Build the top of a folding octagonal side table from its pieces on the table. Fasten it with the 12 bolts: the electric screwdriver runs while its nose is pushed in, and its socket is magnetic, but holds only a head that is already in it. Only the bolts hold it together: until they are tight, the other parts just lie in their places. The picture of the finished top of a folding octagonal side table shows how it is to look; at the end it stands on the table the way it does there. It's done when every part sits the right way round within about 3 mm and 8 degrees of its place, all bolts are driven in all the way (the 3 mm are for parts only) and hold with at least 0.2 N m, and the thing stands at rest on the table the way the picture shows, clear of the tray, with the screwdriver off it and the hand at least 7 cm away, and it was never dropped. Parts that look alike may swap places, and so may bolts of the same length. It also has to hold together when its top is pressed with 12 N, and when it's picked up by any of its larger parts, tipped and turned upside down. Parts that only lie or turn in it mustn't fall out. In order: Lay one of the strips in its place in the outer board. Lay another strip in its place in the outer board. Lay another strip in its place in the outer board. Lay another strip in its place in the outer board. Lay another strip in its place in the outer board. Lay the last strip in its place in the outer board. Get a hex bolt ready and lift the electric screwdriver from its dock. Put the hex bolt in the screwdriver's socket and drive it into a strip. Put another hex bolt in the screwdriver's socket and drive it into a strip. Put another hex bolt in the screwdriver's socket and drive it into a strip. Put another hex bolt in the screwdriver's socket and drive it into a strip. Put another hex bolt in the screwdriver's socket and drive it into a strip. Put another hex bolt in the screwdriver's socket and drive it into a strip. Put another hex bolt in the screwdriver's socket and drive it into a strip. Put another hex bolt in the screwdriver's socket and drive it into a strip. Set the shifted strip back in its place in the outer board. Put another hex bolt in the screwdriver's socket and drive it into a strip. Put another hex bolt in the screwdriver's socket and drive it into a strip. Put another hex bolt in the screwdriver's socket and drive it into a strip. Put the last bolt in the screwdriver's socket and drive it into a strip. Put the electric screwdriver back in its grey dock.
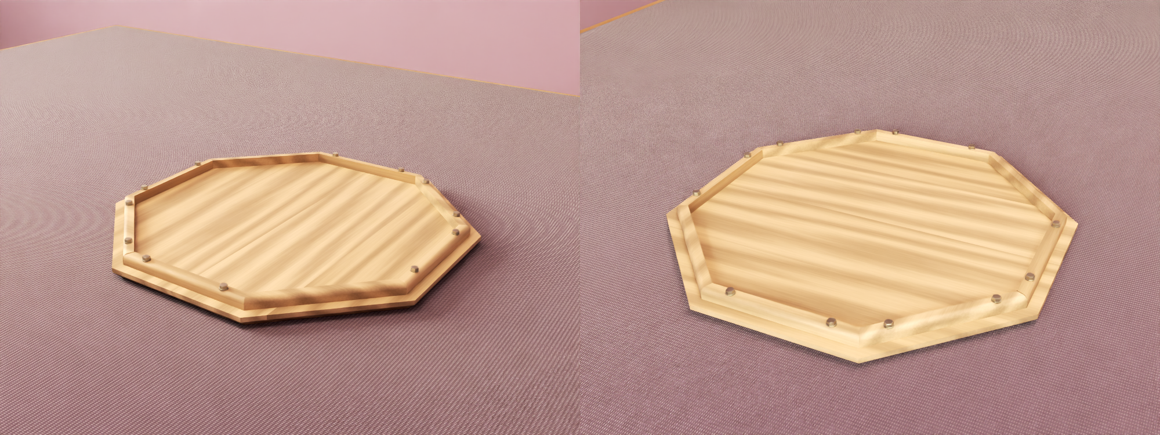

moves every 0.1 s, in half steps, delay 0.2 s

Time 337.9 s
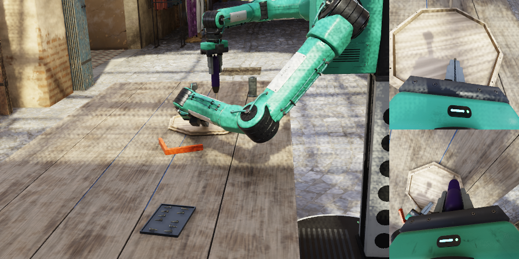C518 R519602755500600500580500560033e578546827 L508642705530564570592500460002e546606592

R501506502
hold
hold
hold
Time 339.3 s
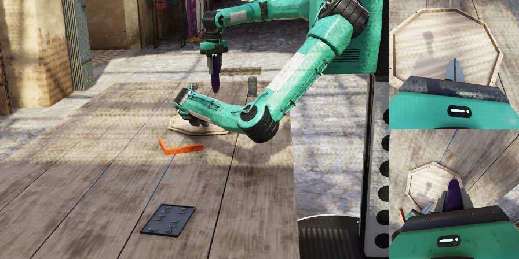C518 R519603755500600499581500559033e578546827 L508642705530564571592500460002e546606592

hold
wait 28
R502502499
R502492499
R503476498
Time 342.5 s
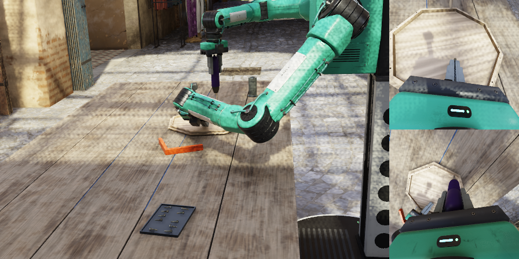C518 R519602755500600500581500559033e578546827 L508642705530564570592500460002e546606592

R502456496
R499432487
R494420471
R488424451 L502500499
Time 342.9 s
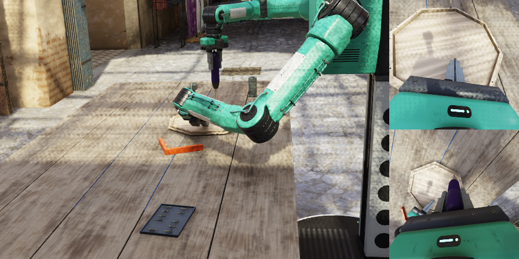C518 R519594754500600500581500559033e577543827 L508642705531564570592500460002e546606592

R482440429 L503492501
R477456413 L502480499506500499500
R473466404e426480433 L501466497517500494500
R474476401 L502460496529500487500
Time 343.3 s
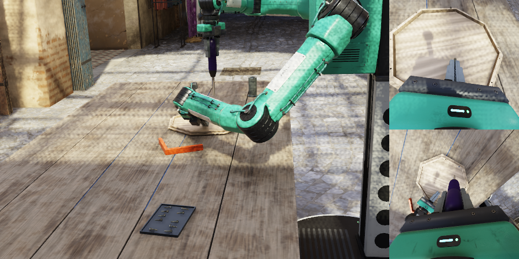C518 R515581740500600500581500559033e565538818 L508641706531563571592500460002e546606592

R475482400 L504460495539500483500
R476488404 L501464494542500481500
R478496412 L501470494541500482500
R482500429 L501476497535500485500
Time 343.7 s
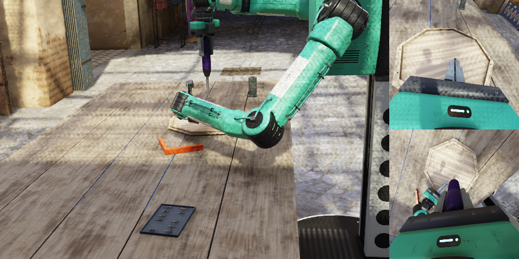C518 R509578719500600500581500559033e551535801 L508633705537539585592500460002e552612591

R487502445 L502480499529500489500
R494504464 L502482499521500492500
R499506479 L502488499513500494500
R501504490 L503494501
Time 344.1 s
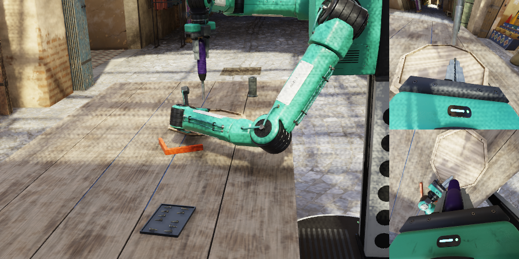C518 R506579706500600500581500559033e544535790 L507628704539516591592500460002e557617594

L503498501502500499500
R503498501 L502498499
hold
hold
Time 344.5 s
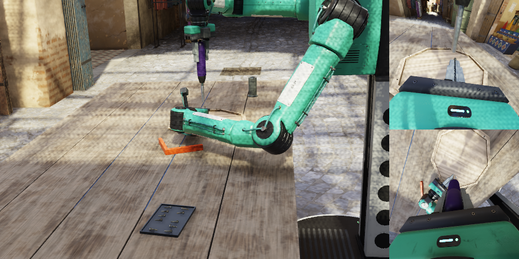C518 R506580705500600500581500559033e543536789 L507628704539513591592500460002e558618595

hold
hold
hold
hold
hold
hold
hold
hold
L503498501
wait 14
R505502497
R507506493
R509508492
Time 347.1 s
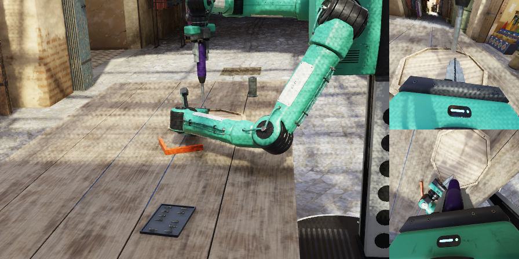C518 R506580705500600500581500559033e543536789 L507628704539513591592500460002e558618595

R508508495
R505506497
R503504498
R503506501
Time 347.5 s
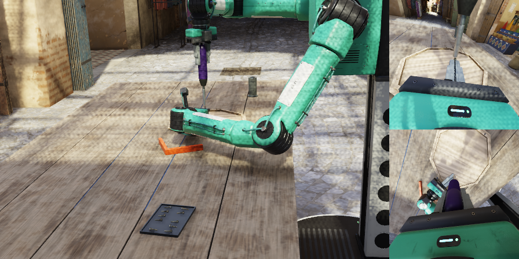C518 R507583704500600500581500559033e543537789 L507628704539513591592500460002e558618595

R503508501
R503508501
R503512501
R503510501
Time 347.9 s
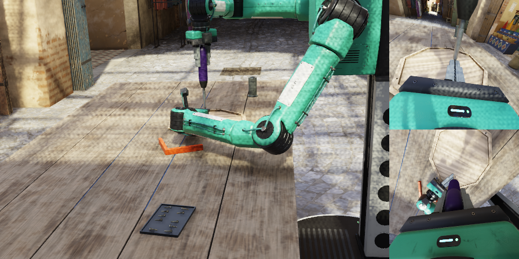C518 R507585704500600500581500559033e543538789 L507628704539513591592500460002e558618594

hold
R503498501
R503494501
R503494501
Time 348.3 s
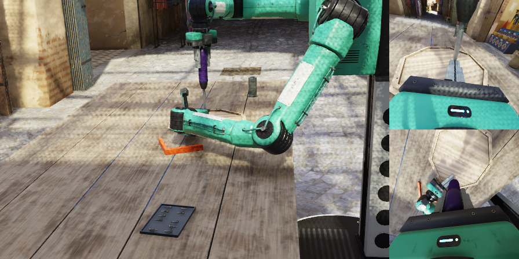C518 R507585704500600500581500559033e543538789 L507628704539514591592500460001e558617594

L502494499
hold
hold
R503500501
hold
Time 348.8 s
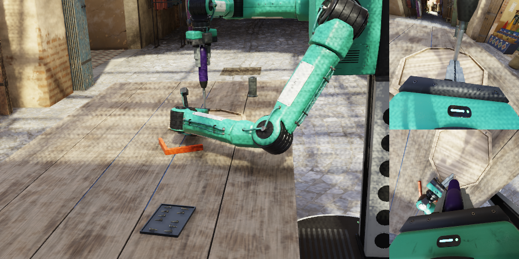C518 R507584704500600499581500559033e543538789 L507628704539513591592500460002e558617594

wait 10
R500502500
R502504499
R503508498
R504508500
hold
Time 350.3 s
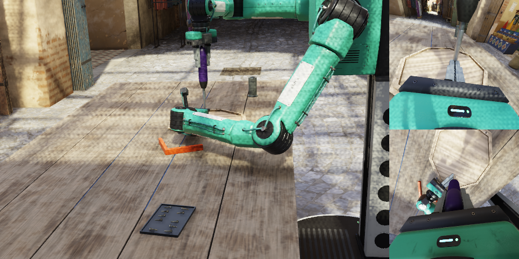C518 R507585704500600499581500559033e543538789 L507628704539513591592500460002e558617594

hold
R501502502
R500498500
R502492499
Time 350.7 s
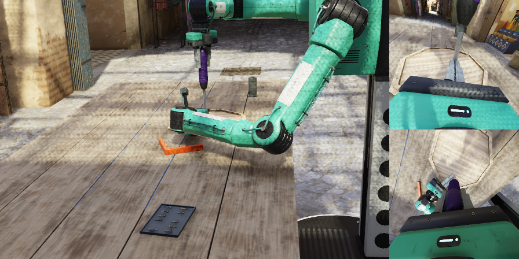C518 R507586704500600499581500559033e543539789 L507628704539514591592500460001e557617594

R503492498
hold
hold
hold
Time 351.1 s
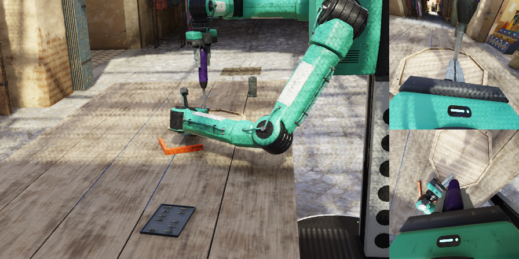C518 R507585703500600500581500559033e543538789 L507627704539513591592500460002e557617594

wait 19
L503498501500500500514
hold
hold
L501498497497500502500
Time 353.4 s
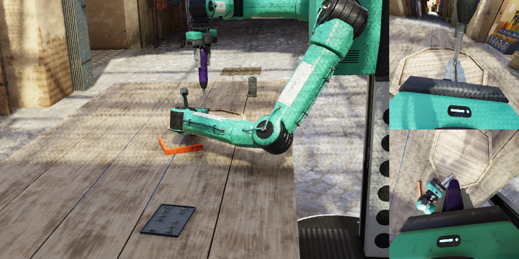C518 R507585703500600500581500559033e543538789 L507628704539513591592500460016e558617594

L499498494492500505500
L496494486482500509500
L492490476468500513500e467456466
R503494505 L488490454456498513500
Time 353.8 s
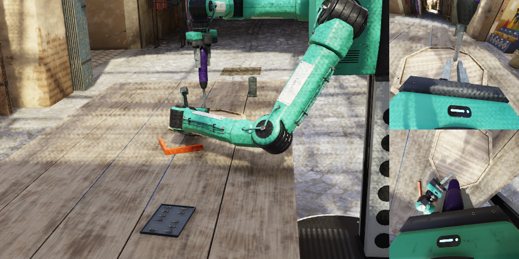C518 R507585703500600500581500559033e543538789 L507628703539518590592500460016e556615592

R504496514499500503500 L484490425448496511500
R506500532500500504500 L484492406448492507500
R507500550501500506500 L486492398452488502500
R509504567501500509500 L489496396460486497500
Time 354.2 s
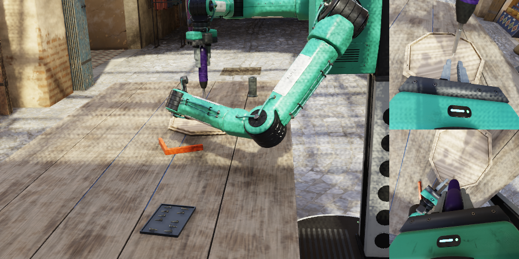C518 R507585705499600500581501559033e545538792 L504626691534550579593495463016e549602578

R507506583499500510500 L490500393465484493500
R508508592500500512500 L491502395469482491500
R510510592500500512500 L492502397473480491494
R511512590500500512500 L492502397476480489500e518458446
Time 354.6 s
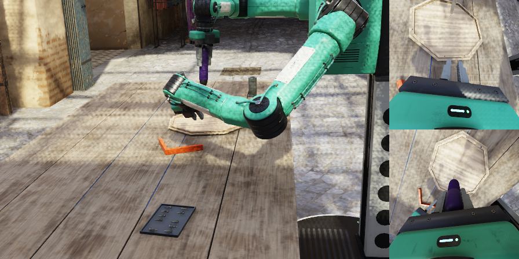C518 R508587721492600500580507559033e555539807 L501626667528571565596483478016e551592563

R510510592501500513500 L491504395478480490500
R508510589500500512500 L491504395478478490500
R510512584501502509500 L494502395478476490500
R510514569501502509500 L495498397480476491500
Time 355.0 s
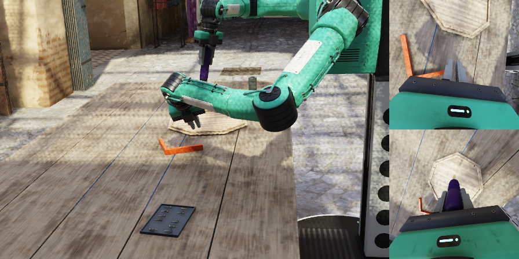C518 R510590741482598500579515559033e570541822 L499627645524580556596473497009e556583551

R508516551503500508500 L496498394480476491500
R507516531502500503500 L493502391479476492500
R503512512e511500507 L491506390480476494500
R500508504 L488508390481476493500
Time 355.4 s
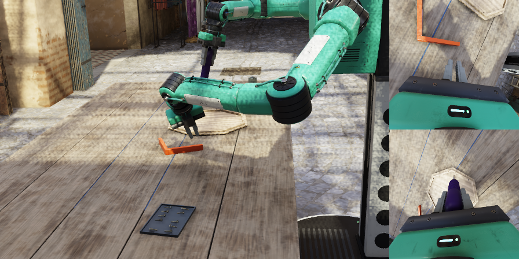C518 R511594755476597501578519559033e580543829 L497627622520586547593468520009e563575541

L488508390480474494500
L490508393481474495500
L490504393482474497500
R504494500499500503500 L492502392482474497500
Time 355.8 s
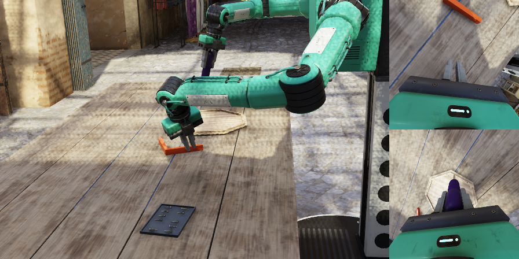C518 R511596756476597501579519559033e581543829 L495629598517591538585467542009e569567535

L493498394482474497500
R503496501 L492496397482472497500
L494498395481472500500
L493500394481472500500
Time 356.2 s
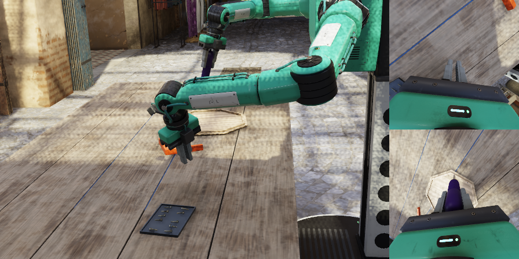C518 R511596755475597501578520559033e581543829 L493629574512595528574472561009e574561531

L492500392484472501500
L491502390484472501500
L489506391482472502500
L488508394483472503500
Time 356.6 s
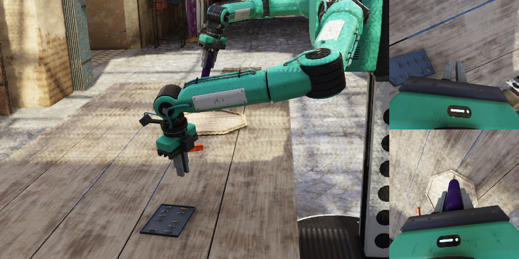C518 R511596755476597501578519559033e581543829 L490630551508598518558481579009e578558528

L491506395483472503500
L494508400484474505500
L496514413486476504500
L498522428489480505500
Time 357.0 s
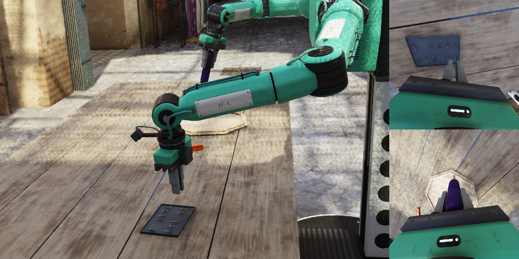C518 R511596755476597501578519559033e581543829 L488632527504600508540491591009e578557528

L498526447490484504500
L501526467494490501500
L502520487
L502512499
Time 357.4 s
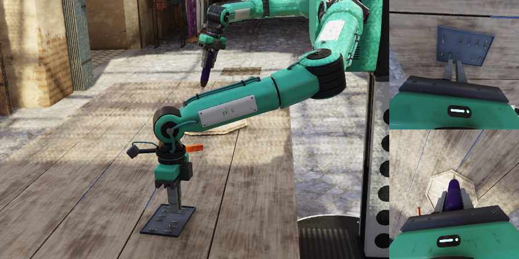C518 R511596755476597501578519559033e581543829 L487638512501600501527499596009e576560530

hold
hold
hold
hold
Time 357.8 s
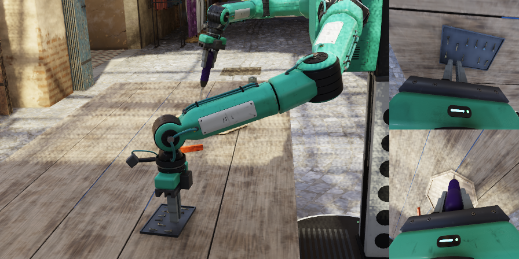C518 R511596755476597501578519559033e581543829 L487640511501600500526499596009e575561530

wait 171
R500498500 L498496501
R497504499 L492496503
R498506501 L481500507500502500500
R499506503 L471504511499504503500
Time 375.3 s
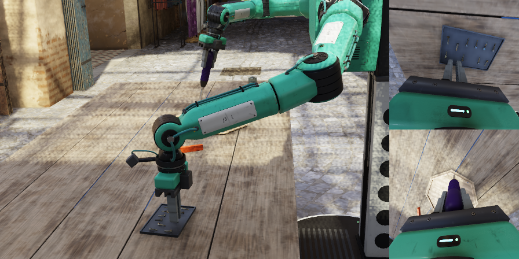C518 R511596755475597501578519559033e581543829 L487640511501600500526500596009e575562531

R502504503 L473504510498504501500
R504502502 L481502507
R506500501 L492502505
R507500500 L499508503
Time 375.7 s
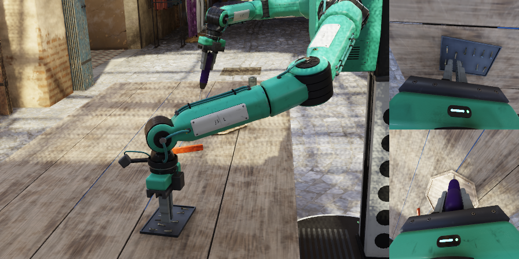C518 R510598755476597501578519559033e581544828 L482641513500600500528500596009e570564534

R508500502 L504510502
L504510502
R506498501 L504508502
L503506501
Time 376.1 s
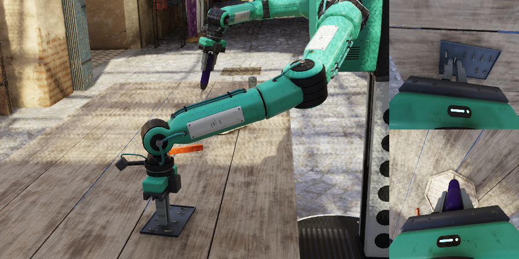C518 R511599755475597501578520559033e581544829 L480644513500600500529500596009e568566535

R497498502500500496500 L501504502
R485496502498500489500 L502502503
R476496503500498486500 L502502503
R473498502501498483500
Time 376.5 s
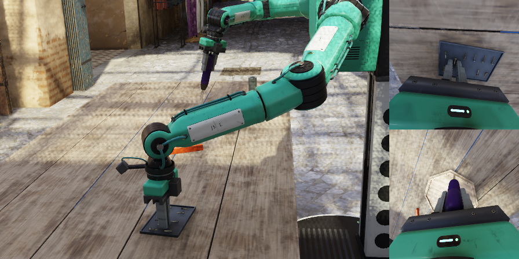C518 R511599755476597500579519559033e581545829 L480645513500600500529500596009e568567536

R479496501499500487500
hold
L502502503
hold
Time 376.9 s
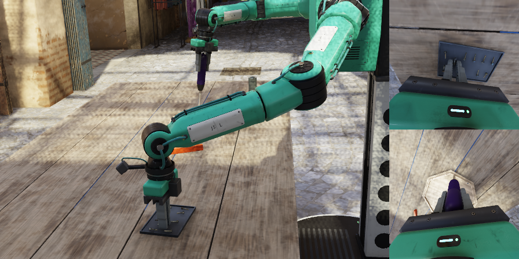C518 R505599756488599500580510559033e574544824 L480646513500600500529500596009e568567536

hold
hold
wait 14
L502502503501500502491
R494496501500500496500
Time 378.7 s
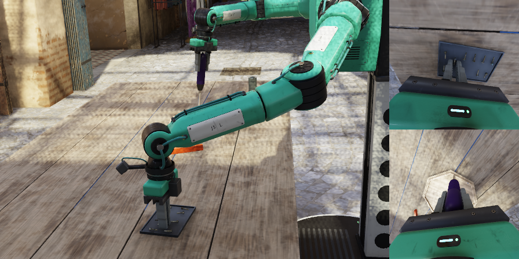C518 R505599756488599500580510559033e575544824 L480646513500600500529500596009e568567536

R482496502500500488500 L503502501500500500500
R477498500500500486500
R481500500502500487500
R488500500502500492500 L503494501
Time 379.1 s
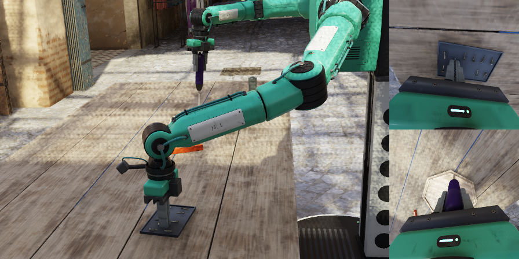C518 R502599756494600499580505559033e572544823 L480646514500600500529500596002e568567536

R495502503501500497500 L502484499
R499504503 L504470514502504499500
R503508505 L508460535503510498500
R502510503 L512462565508516497500
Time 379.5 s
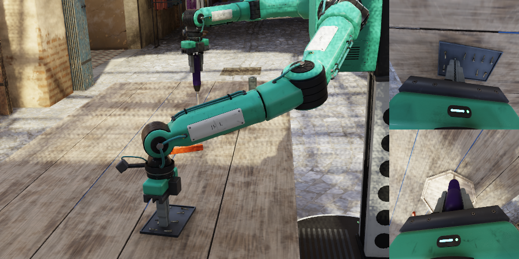C518 R500600756500600500581500559033e568544819 L480643515500600501530499595002e569566535

R501508502 L518472593511522495500
R502506499 L517480607514524496500
L518486612514526496500e503498498
R504506500 L515490611515526498500
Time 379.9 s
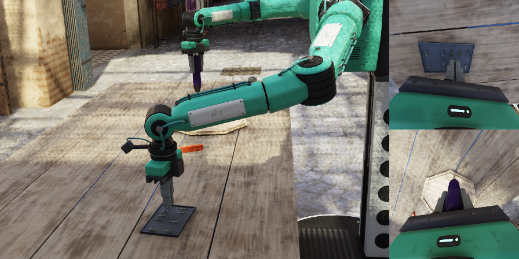C518 R500601755500600500581500559033e568545819 L483637532503600507544492590002e573563532

R506506501 L512492606515526498500
R505506504 L512494606515526498500
R502508503 L514494606515526498500
L516494610516526499500
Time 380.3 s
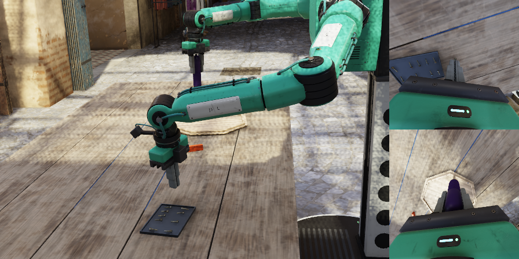C518 R500601755499600500580500559033e568545819 L485636553507599515558484580002e573564532

R499506503 L517492607517526501500
L518492604517526501500e483516515
L517492607517526501500
L515494608515526502500
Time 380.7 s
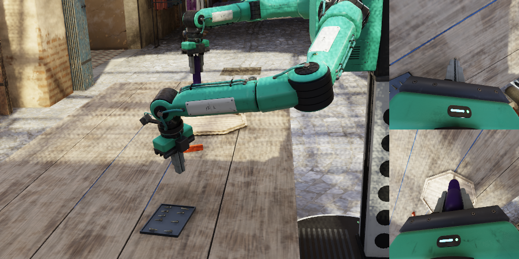C518 R500601756500600500580500559033e568545819 L489635578511596526574474562002e571568535

R504508502 L519496606515524502500
L518498604517524504500
L519502606517524504500
L518500609518524503500
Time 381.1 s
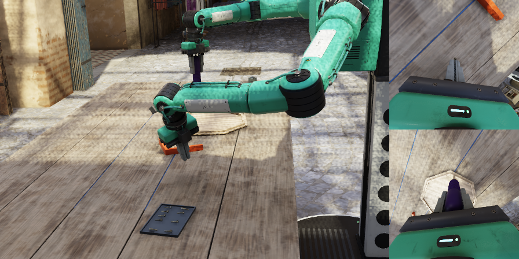C518 R500601756500600500580500559033e568545819 L492634599515593534584470546002e567572538

R503506501 L518496609519524505500e472530534
L518496609519524507500
L521496605519522507500
L521496605519522507500
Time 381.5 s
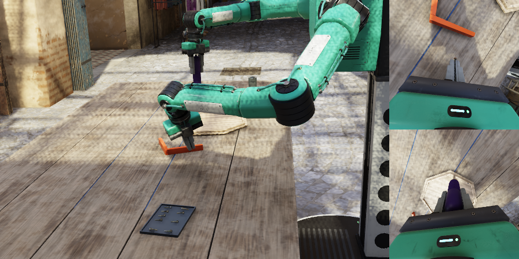C518 R500601756500600500580500559033e568545819 L495634622519588543591468525002e563579545

R501506502 L519494603519522507500
L518494602519522507500
L518494604520522509500
R503506501 L517494607520522509500
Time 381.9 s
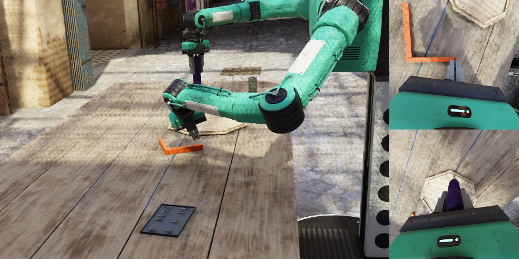C518 R500602756500600500580500559033e568545819 L500634647523582552596472503002e556588556

L518494609518520510500
L517496607518520510500
R503506501 L516500605521520511500e476528564
L515504604521520511500
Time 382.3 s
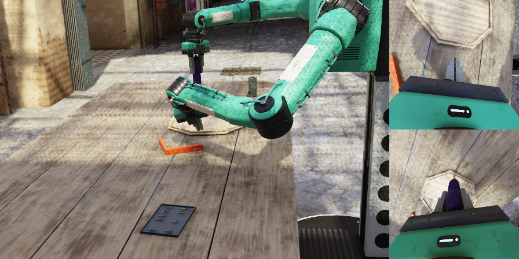C518 R500602756500600500580500559033e568545819 L503633671526576559596480484002e551596569

L514506598521518511500
L514508595519516512500
L513512589519514512500
R503506501 L510516574515512509500
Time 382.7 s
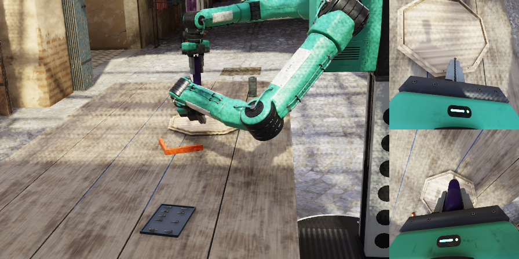C518 R500602756500600500580500559033e568545819 L506634693529569566594491468002e548602584

L509522553511508507500
R501506502 L507524531506506506500
R500506500 L505522511
L503514501
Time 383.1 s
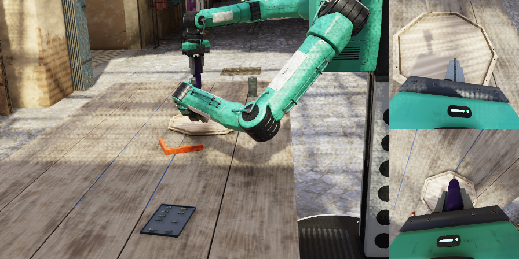C518 R500602756500600499580501559033e568545820 L508639705531565570592499460002e548606593

L501512497
L501508497
L502506499
R501506502 L502506499
